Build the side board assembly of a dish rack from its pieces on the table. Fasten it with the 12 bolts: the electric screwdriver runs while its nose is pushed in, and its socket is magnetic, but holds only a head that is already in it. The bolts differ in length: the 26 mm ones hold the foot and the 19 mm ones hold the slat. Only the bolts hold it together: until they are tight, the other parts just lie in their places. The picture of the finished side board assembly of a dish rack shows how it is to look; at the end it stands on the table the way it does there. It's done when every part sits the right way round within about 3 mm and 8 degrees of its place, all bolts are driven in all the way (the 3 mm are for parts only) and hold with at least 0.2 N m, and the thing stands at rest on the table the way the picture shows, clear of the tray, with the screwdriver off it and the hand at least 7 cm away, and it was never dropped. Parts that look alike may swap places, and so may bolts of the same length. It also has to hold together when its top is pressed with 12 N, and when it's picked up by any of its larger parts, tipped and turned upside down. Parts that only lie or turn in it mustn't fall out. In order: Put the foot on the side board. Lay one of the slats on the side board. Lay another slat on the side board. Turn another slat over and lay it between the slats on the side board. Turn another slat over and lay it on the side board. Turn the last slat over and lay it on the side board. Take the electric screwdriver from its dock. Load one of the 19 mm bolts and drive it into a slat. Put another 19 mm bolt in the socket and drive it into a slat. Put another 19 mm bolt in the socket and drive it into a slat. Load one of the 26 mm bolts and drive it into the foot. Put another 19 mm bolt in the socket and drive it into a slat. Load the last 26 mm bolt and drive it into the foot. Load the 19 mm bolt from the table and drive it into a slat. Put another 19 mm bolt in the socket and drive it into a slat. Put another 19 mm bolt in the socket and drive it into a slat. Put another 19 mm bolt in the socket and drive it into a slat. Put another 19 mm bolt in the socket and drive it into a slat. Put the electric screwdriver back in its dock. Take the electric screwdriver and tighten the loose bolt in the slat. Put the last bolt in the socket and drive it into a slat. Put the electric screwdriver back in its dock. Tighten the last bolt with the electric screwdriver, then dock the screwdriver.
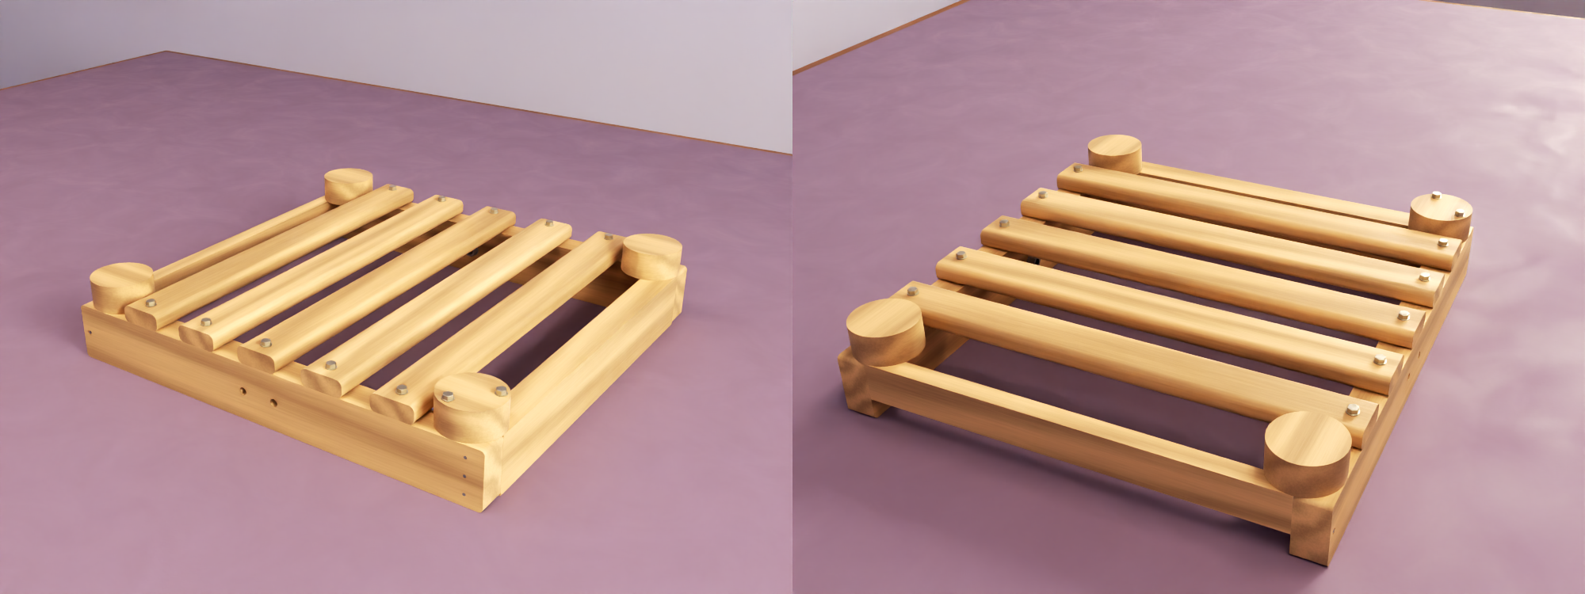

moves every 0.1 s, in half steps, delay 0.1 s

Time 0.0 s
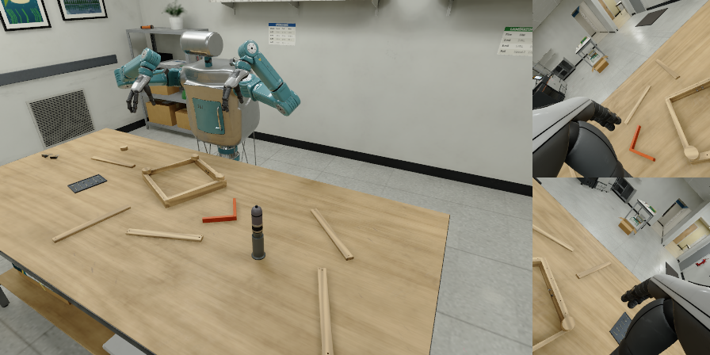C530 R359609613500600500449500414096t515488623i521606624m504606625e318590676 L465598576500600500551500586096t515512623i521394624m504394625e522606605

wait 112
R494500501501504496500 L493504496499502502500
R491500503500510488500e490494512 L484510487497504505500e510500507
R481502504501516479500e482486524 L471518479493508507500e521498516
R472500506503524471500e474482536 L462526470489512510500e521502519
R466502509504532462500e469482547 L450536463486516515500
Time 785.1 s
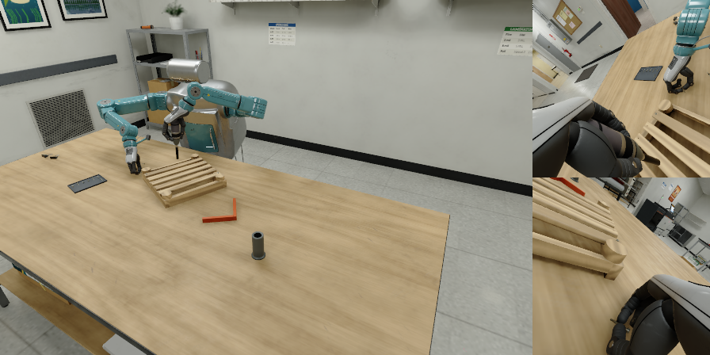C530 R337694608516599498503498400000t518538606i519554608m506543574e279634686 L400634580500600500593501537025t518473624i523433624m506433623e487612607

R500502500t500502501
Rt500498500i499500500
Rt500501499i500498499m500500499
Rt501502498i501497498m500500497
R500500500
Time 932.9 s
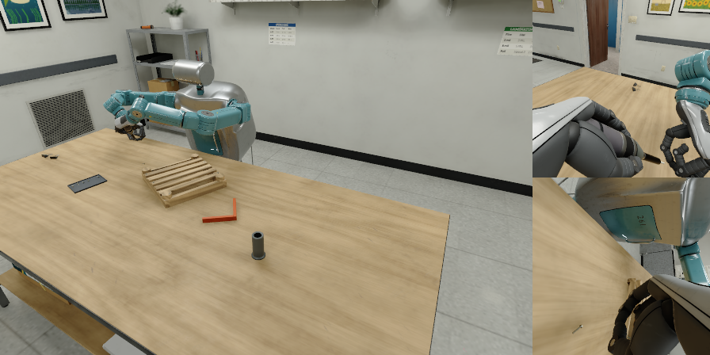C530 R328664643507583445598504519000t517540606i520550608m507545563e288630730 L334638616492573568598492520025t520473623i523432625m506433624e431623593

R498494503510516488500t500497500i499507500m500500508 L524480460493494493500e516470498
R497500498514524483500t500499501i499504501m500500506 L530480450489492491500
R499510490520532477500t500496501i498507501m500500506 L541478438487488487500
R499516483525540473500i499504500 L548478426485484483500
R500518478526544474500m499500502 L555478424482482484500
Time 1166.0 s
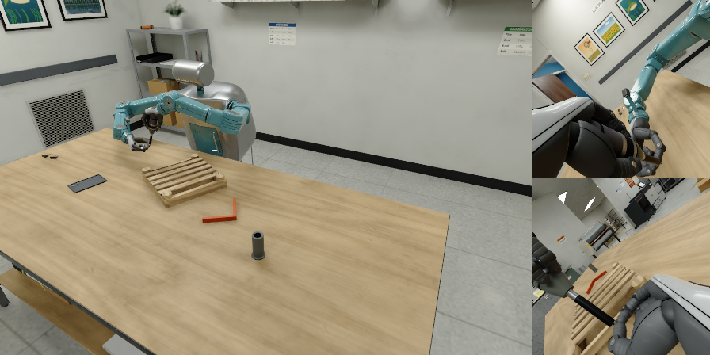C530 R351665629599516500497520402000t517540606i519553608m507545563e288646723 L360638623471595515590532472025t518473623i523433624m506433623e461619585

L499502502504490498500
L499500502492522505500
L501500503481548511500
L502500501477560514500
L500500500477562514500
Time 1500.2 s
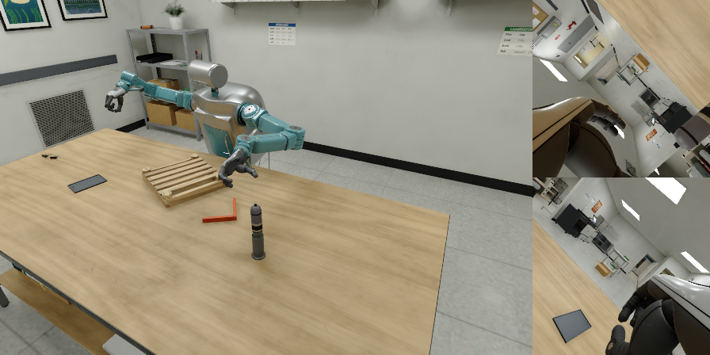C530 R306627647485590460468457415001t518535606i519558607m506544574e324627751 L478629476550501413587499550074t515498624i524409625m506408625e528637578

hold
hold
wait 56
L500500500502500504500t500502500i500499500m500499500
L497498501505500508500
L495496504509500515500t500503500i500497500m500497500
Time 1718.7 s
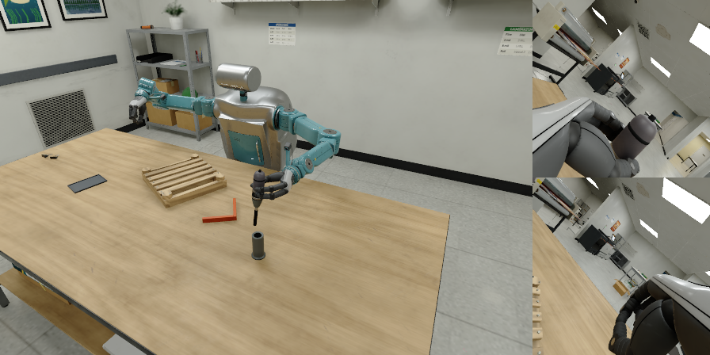C530 R351627602492590458484457411000t517541607i520551608m507545563e350629706 L491627456406500466466500594024t515473624i523434625m506433624e562634558

hold
hold
Lt504464485
hold
hold
hold
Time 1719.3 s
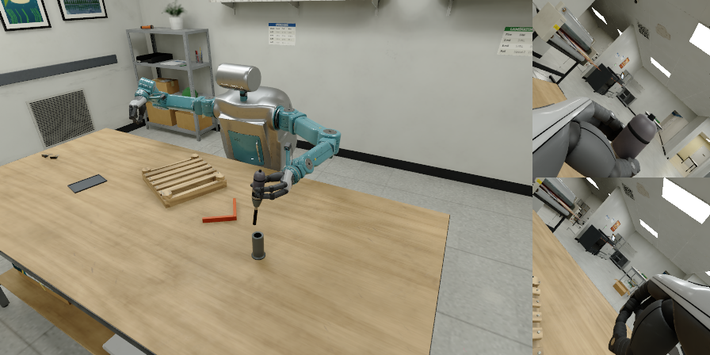C530 R351627602492590458484457411000t517541607i520551608m507545563e350629706 L491627456406500466466500594024t515473624i523434625m506434624e562634558

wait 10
L500500500
L499506502501500498500
L497512501502500494500
L496516499503500492500
L496516499503500492500
L497516501502500494500
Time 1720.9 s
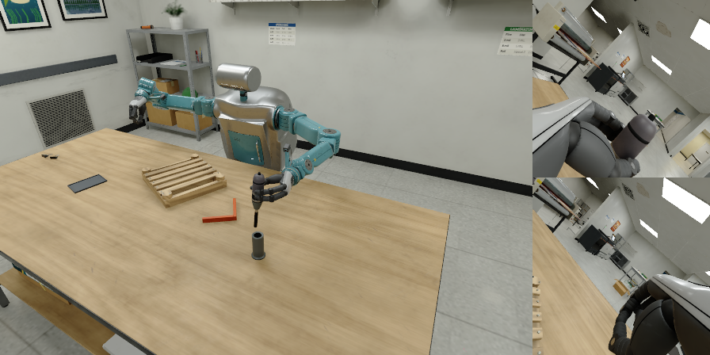C530 R351627602492590458484457411000t517541607i520551608m507545563e350629706 L490629456406504466466500594024t515473624i523434625m506434624e562633558

L499510502501500496500
hold
hold
hold
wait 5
L499502502t504464485
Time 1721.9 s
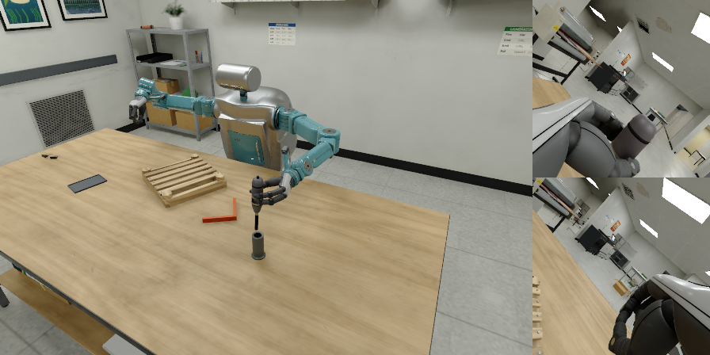C530 R351627602492590458484457411000t517541607i520551608m507545563e350629706 L490632456406507466466501594024t515473624i523434625m506434624e562633558

L499506502
L501510503
L501510503
L502510501
L500510500
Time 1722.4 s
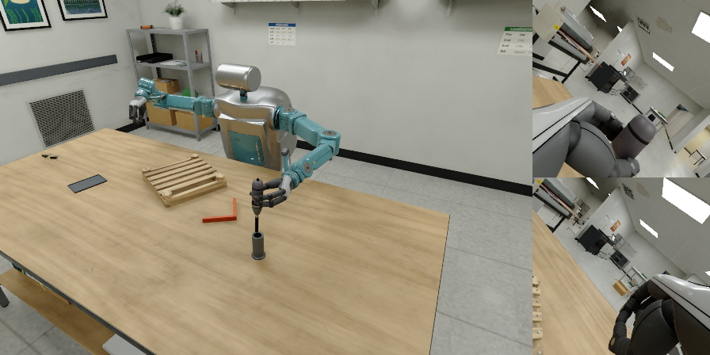C530 R351627602492590458484457411000t517541607i520551608m507545563e350629706 L490634456406507466466501594024t515473624i523434625m506434624e562635558

L500512500
L500512500
L500510500
L499508502
L499510502
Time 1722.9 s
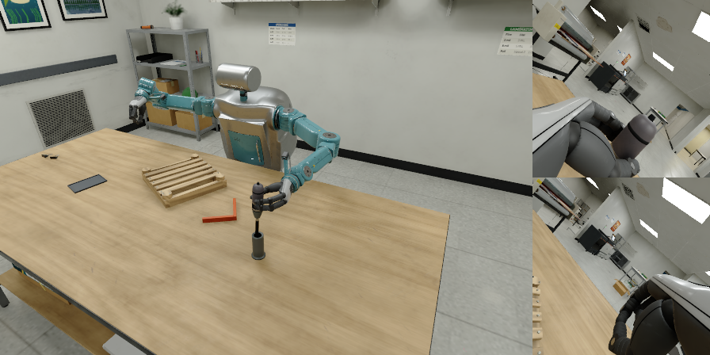C530 R351627602492590458484457411000t517541607i520551608m507545563e350629706 L490638456406507466466501594024t515473624i523434625m506434624e562638558

L500510500
L500510500
L500510500
L499508502
hold
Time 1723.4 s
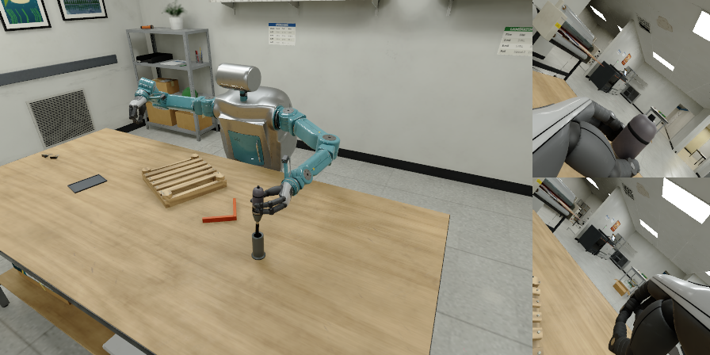C530 R351627602492590458484457411000t517541607i520551608m507545563e350629706 L490641456406507466466501594024t515473624i523434625m506434624e562640558

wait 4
L500498500
hold
L500500500
L500502500
L500508500
L499510502
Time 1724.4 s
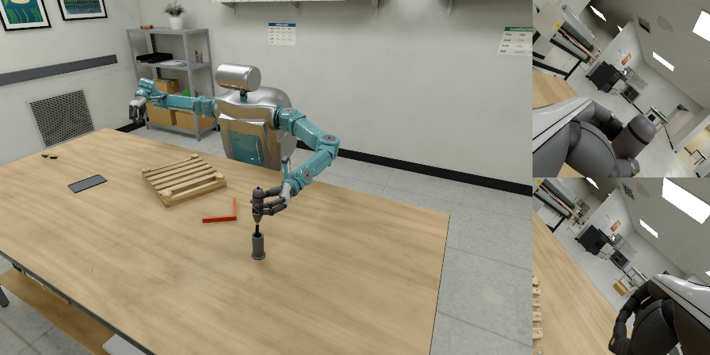C530 R351627602492590458484457411000t517541607i520551608m507545563e350629706 L490641456406507466466501594024t515473624i523434625m506434624e561641558

L499510502
L500508500
L500510500
L500510500
L500510500
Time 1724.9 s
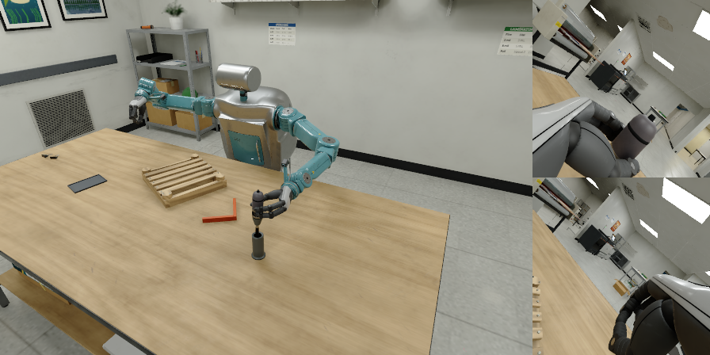C530 R351627602492590458484457411000t517541607i520551608m507545563e350629706 L490644456406507467467501594024t515473624i523434625m506434624e561643558

L500510500
L502510501
L502512501
L500510500
L499510502
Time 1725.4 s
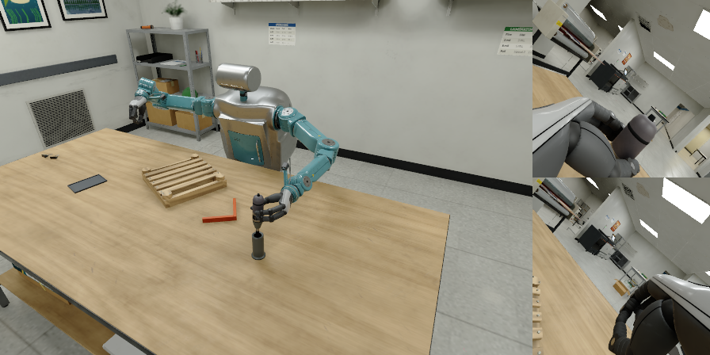C530 R351627602492590458484457411000t517541607i520551608m507545563e350629706 L490647456406507466466501594024t515473624i523434625m506434624e561645558

L499510502
L500508500
L500510500
L500510500
L502510501
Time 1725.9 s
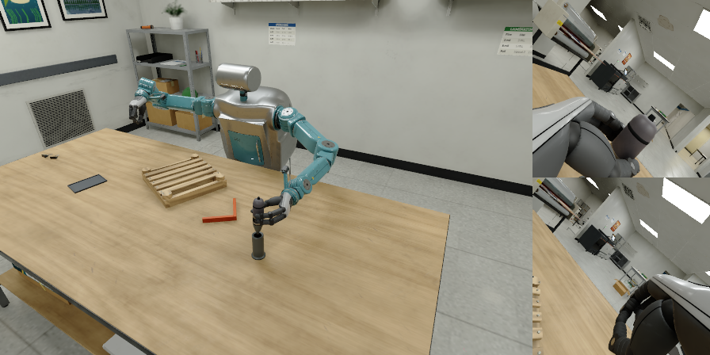C530 R351627602492590458484457411000t517541607i520551608m507545563e350629706 L490651456406507466466501594024t515473624i523434625m506434624e560647558

L502510501
L502512501
L500510500
L499508502
L499510502
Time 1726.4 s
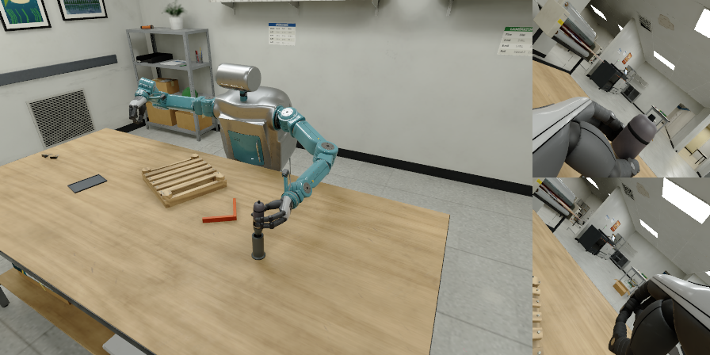C530 R351627602492590458484457411000t517541607i520551608m507545563e350629706 L490654456406507467466501594024t515473624i523434625m506434624e560649559

L499512502
L500508500
L500508500
hold
L499502502
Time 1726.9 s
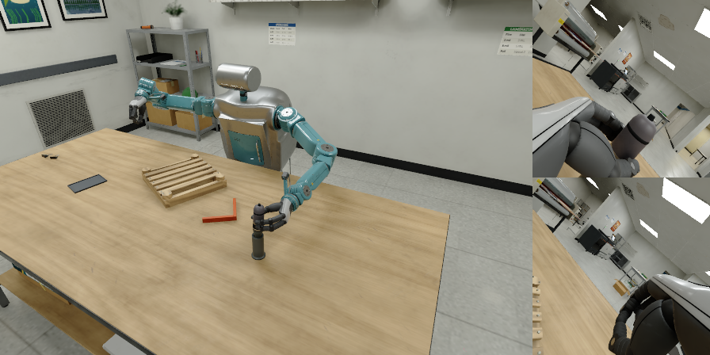C530 R351627602492590458484457411000t517541607i520551608m507545563e350629706 L490657456406507466466501594024t515473624i523434625m507433624e559651559

hold
hold
hold
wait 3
Lt503476492i499512497m499513495
Lt501494499i500503499m500503499
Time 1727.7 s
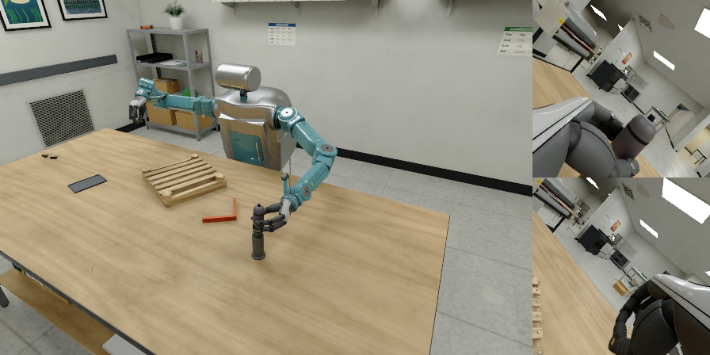C530 R351627602492590458484457411000t517541607i520551608m507545563e350629706 L490657456406507466466501594024t515472624i523434625m507433625e559651559

Lt500501500i500499500m500499500
Lt500501500i500499500
Lt501501500i500498500m500499500
Lt501501500i500498500m500498500
Lt501505500i500495500m500496500
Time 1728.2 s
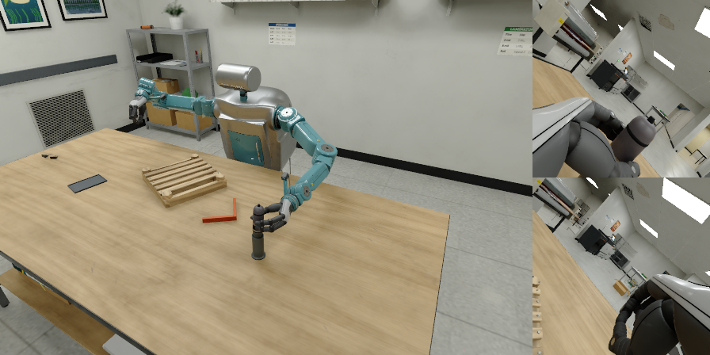C530 R351627602492590458484457411000t517541607i520551608m507545563e350629706 L490657456406507466466501594029t514476624i523432625m507431625e559651559

Lt501511500i500489501m500490500
Lt500514500i500485500m500486500
Lt500514500i500485500m500486500
Li500492500
hold
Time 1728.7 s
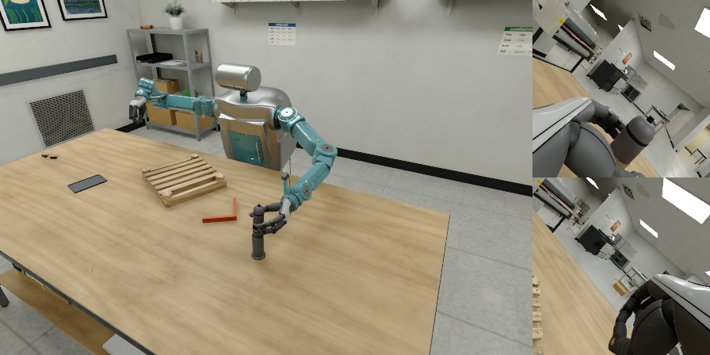C530 R351627602492590458484457411000t517541607i520551608m507545563e350629706 L490657456406507466466501594062t515491624i523414625m507414625e559651559

Li500499500
hold
Lt500503500i500497500m500497500
Lt500504500i500496500m500496500
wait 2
L502500501
L506500502
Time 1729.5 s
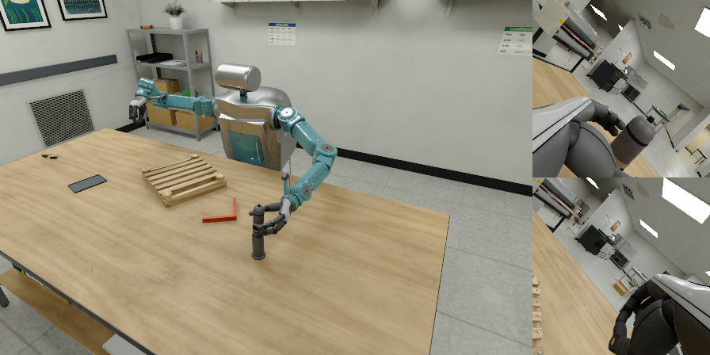C530 R351627602492590458484457411000t517541607i520551608m507545563e350629706 L490657456406507466466501594074t515498624i524409625m507409625e559651559

L514500504
L525498509
L539496514
L547492516
L548482517
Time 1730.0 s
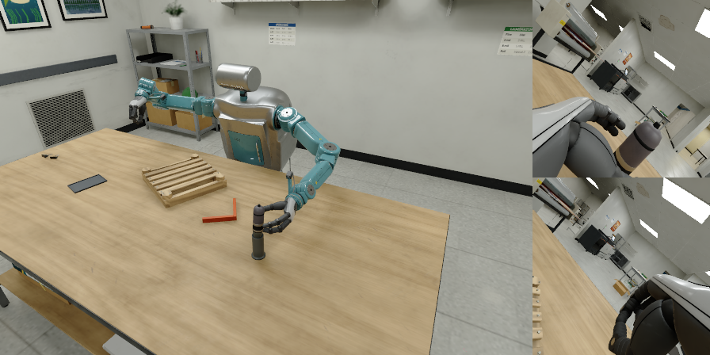C530 R351627602492590458484457411000t517541607i520551608m507545563e350629706 L495656458406507466466501594074t515498624i524409625m507408625e564650561

L544462517
L538446515
L532438514
L526438512
L521438509
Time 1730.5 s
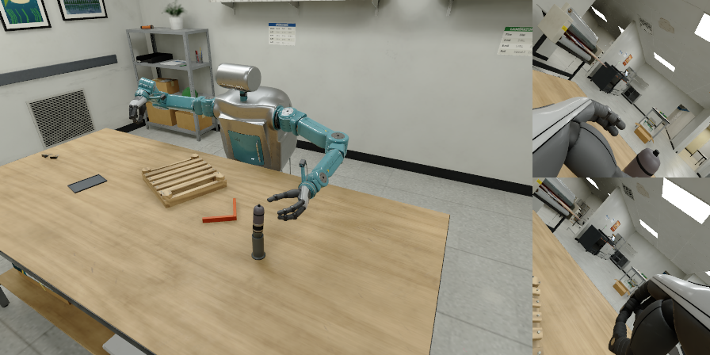C530 R351627602492590458484457411000t517541607i520551608m507545563e350629706 L506646462406507466466501594074t515498624i524409625m507408625e573639566

L516438508
L513440506
L512452503
L511466502
L506482502
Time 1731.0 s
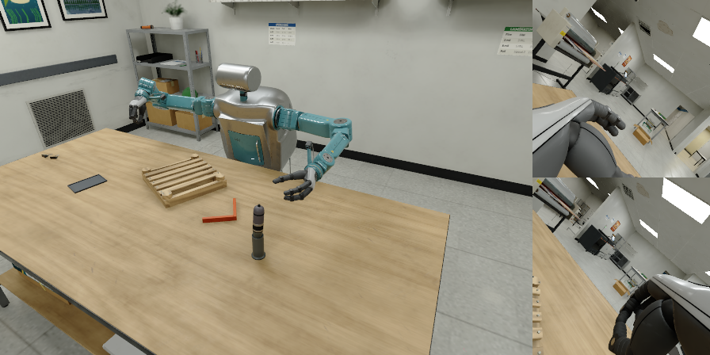C530 R351627602492590458484457411000t517541607i520551608m507545563e350629706 L510630464406507466466501594074t515498624i524409625m507408625e576626568

hold
hold
hold
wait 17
Lt500502500i500498500m500498500
L501498506497496498500
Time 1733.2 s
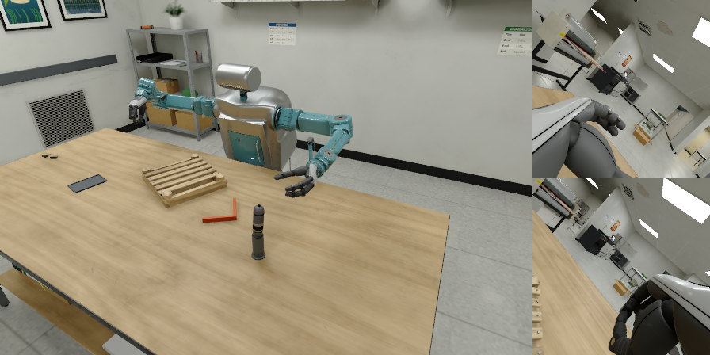C530 R351627602492590458484457411000t517541607i520551608m507545563e350629706 L511628464406507467466501594074t515498624i524409625m507408625e576623569

L502496511494492491500t500504500i500496500m500496500
L503496517493490481500
L501494517493492471500
L502492516494494465500i500499500
L500492514496496459500
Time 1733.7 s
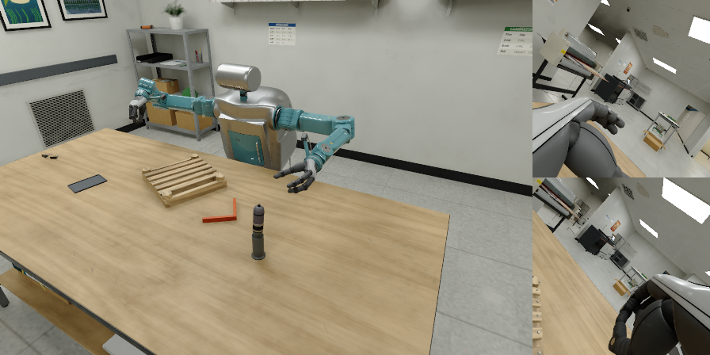C530 R351627602492590458484457411000t517541607i520551608m507545563e350629706 L512627467411520460461512591083t515502624i524404626m507404625e579624571

L501494513496498452500e502466508
Re500500500 L498494513497500446500e499480504
L500496514500504442500e496484499
L496494514501508441500e491488496
Re500500500 L496492514502512442500e485486490
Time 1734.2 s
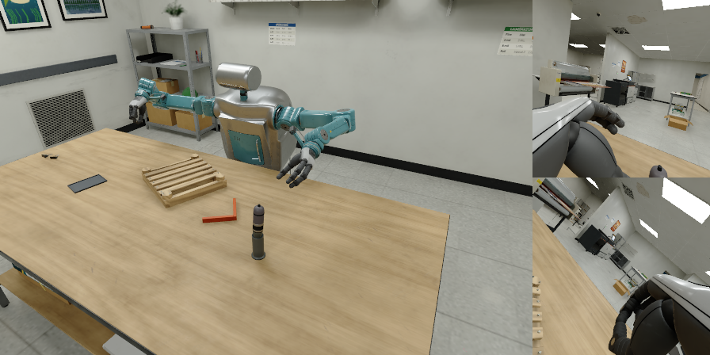C530 R351627602492590458484457411000t517541607i520551608m507545563e350629707 L512627471429557459471530591083t515502624i524404626m507404625e580617573

L497494512505514441500e481488485
L497494512507516445500e476484482
L497498512509518446500e471484479
L498500511512522448500e466486475
L497500512516526450500e458486473
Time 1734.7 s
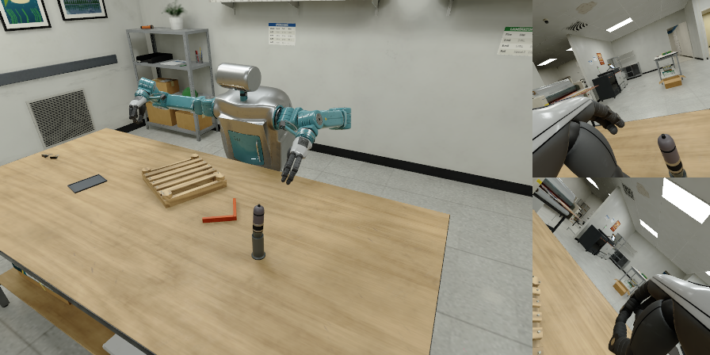C530 R351627602492590458484457411000t517541607i520551608m507545563e350629707 L513627474461588471501532595083t515502624i524404626m507404625e574613569

L497502512519528453500
L496502509520530455500
L496500509519530464500
L499502509519528472500
L499504504515520481500
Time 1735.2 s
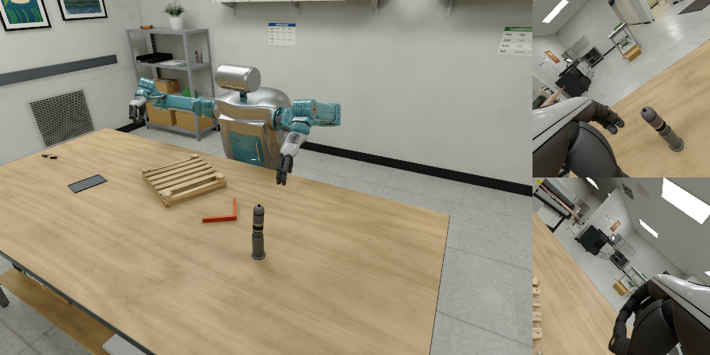C530 R351627602492590458484457411000t517541607i520551608m507545563e349630706 L513628478493600493535509593083t515502624i524404626m507404625e562607563

L499502502510514488500
L501500503
hold
hold
hold
hold
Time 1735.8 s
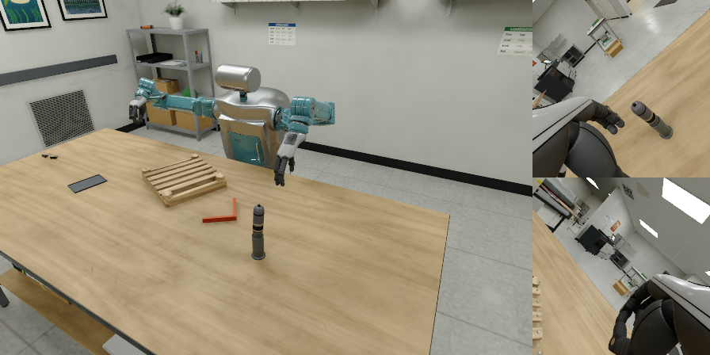C530 R351627602492590458484457411000t517541607i520551608m507545563e350630706 L514629479500600500543500590083t515502624i524404626m507404625e555605560

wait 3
B499503497
B498512489
B496526477
B495539466
L504502498 B494548457
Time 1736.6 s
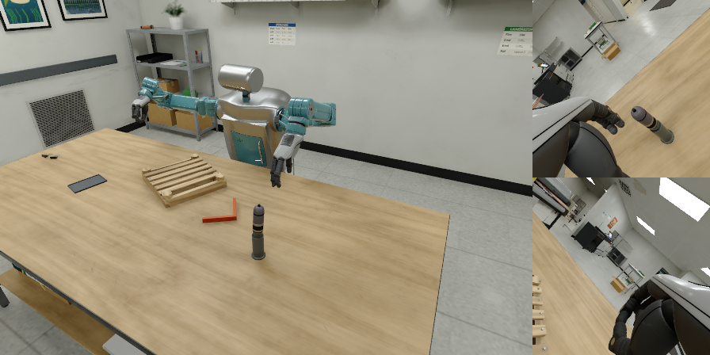C530 R354627606490590458479457412000t517541607i520551608m507545563e356630709 L510628476500600500547500588083t515502624i524404626m507404625e556605556

B493555450
B492559447
B493559447
B493555450
B494549455
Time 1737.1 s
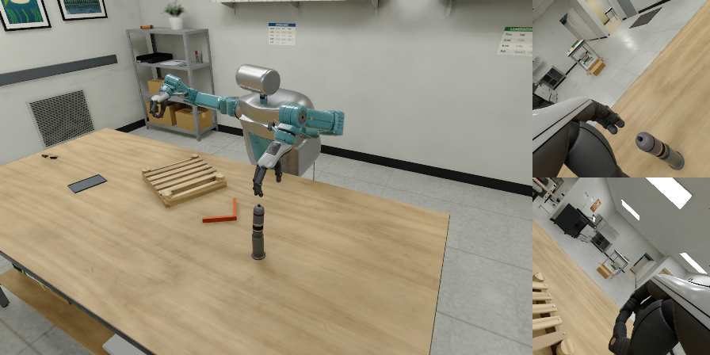C530 R370627621482590461463457418000t517541607i520551608m507545563e390630721 L498629462500600500564500577083t515502624i524404626m507404625e558605533

B495540463
B496528474
B498515486
hold
hold
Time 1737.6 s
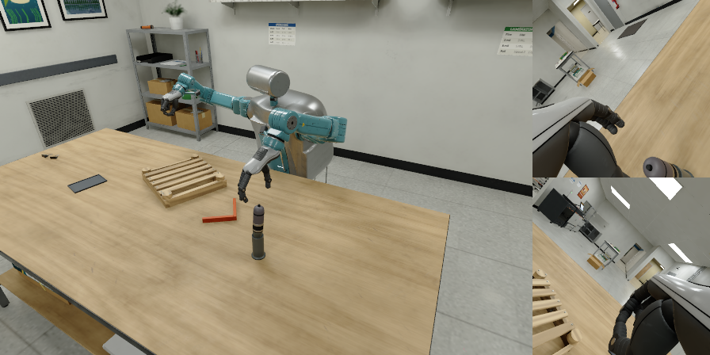C530 R379627627478590463454457422000t517541607i520551608m507545563e414630725 L490629456500600500571500570083t515502624i524404626m507404625e556605518

hold
hold
hold
hold
hold
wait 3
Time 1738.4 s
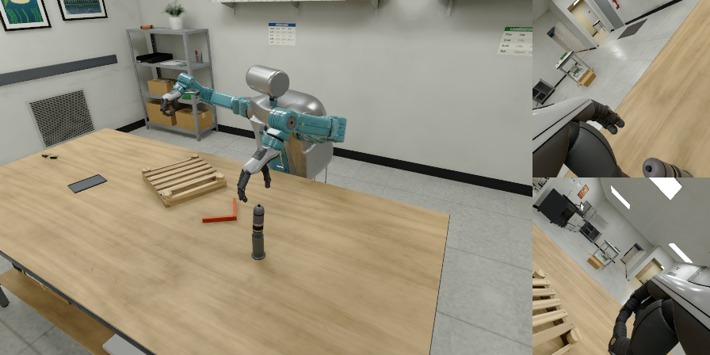C530 R379627627478590463454457422000t517541607i520551608m507545563e413630725 L489629456500600500571500570083t515502624i524404626m507404625e556605518

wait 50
L502508501501500498500
L503518502
L506536502504500498500
L506552502505500496500
L503566502505500496500
L502572501
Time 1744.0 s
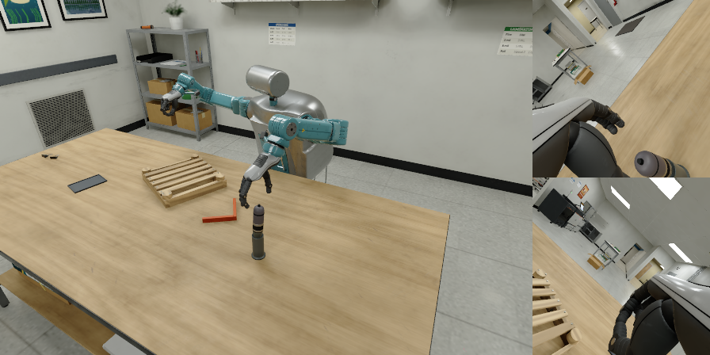C530 R379627627478590463454457422000t517541607i520551608m507545563e413630725 L491636456502600502571497570083t515502624i524404626m507404625e558608517

L498574499
L497572498e515522495
Re500500500 L497562501
L501550503
L500540500e506512499
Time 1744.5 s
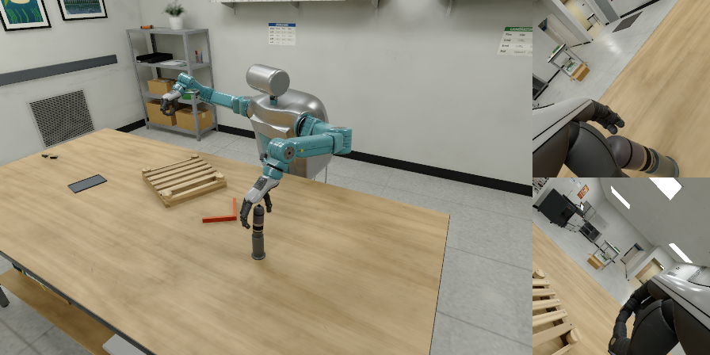C530 R379627627478590463454457422000t517541607i520551608m507545563e414629726 L490654457503600503571496570083t515502624i524404626m507404625e562615515

Re500500500 L498522499
L502510501
hold
hold
hold
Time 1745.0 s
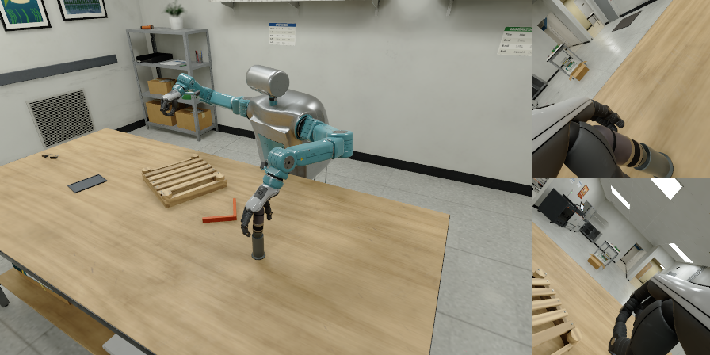C530 R378627627478590463454457422000t517541607i520551608m507545563e413630725 L490660456503600503571495570083t515502624i524404626m507404625e563618515

hold
hold
hold
hold
hold
L500506500
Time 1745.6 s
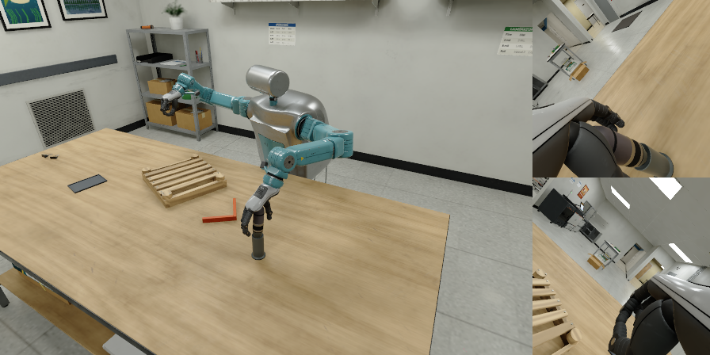C530 R379627627478590463454457422000t517541607i520551608m507545563e413630725 L490660457503600503571496570083t515502624i524404626m507404625e563618515

L500512500
L501514498
L499512497
L498512499
L500512500
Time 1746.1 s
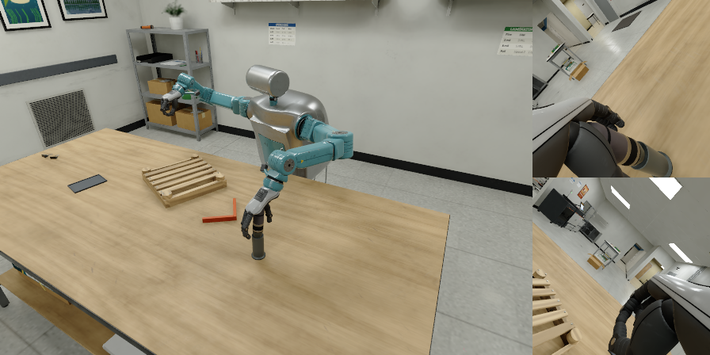C530 R379627627478590463454457422000t517541607i520551608m507545563e413630725 L490663456503600503571496570083t515502624i524404626m507404625e564619515

L500514500
L499514497e497496501
Re500500500 L499518497t501501501
L500520500
L498522499
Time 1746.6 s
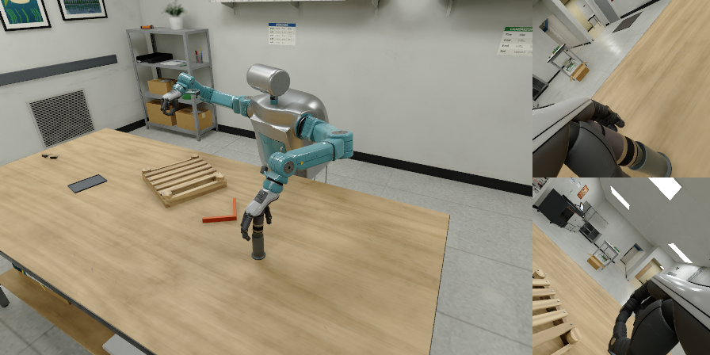C530 R379627628478590463454457422000t517541607i520551608m507545563e414629726 L490664456502600503571497570085t515504624i524404626m507404625e563619515

Lt500499500
Lt500498500
hold
Lt500498500
L504520498
Lt499499500
Lt499499500
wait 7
Lt499500500
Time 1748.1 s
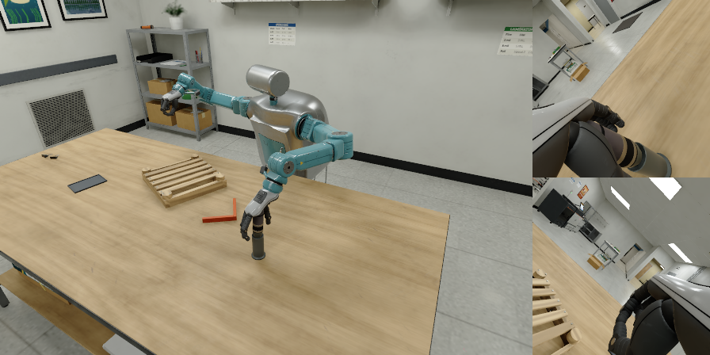C530 R379627627478590463454457422000t517541607i520551608m507545563e413630725 L490664456502600502571497570084t515504624i524404626m507404625e563620515

hold
hold
hold
Lt500501500
hold
hold
hold
hold
Lt501499500
hold
hold
Lt500499500
hold
hold
hold
hold
hold
hold
hold
Lt499500500
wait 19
Lt500500501
hold
hold
Lt500501500i500502500m500502500
L504522498501500496500t500501500i500504500m500505500
L504522498500500493500t500501500i500506500m500507500
L504522498499500494500i500510500m500511500
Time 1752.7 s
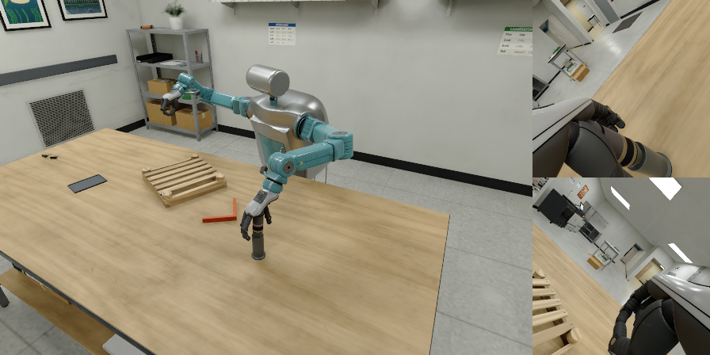C530 R379627627478590463454457422000t517541607i520551608m507545563e413630725 L490664456503600502572497570084t515506625i524407626m507407625e563620515

Lt500496501i500501500m500501500
Lt500482502i500503500m500504499
Lt501467501i499509500m499509498
Lt502457497i499517500m499516497
Lt501466496
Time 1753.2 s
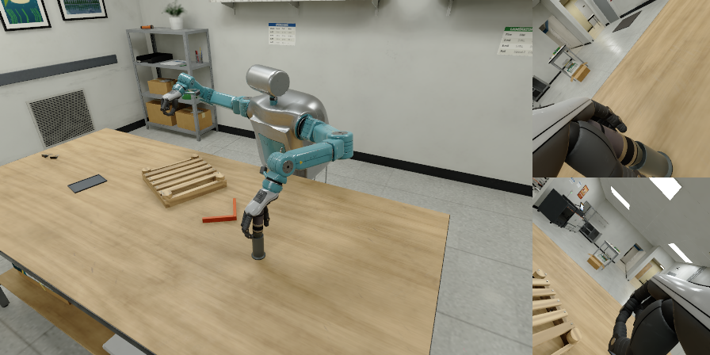C530 R379627627478590463454457422000t517541607i520551608m507545563e413630725 L490664456504600501572497570052t516486626i523418626m506419624e563619515

Lt501473491i499516497m500514497
Lt498511499i501496500m501495503
Lt497519499i501488500m501487503
Lt497520499i502485500m501485503
Lt497515499i501493500m500494501
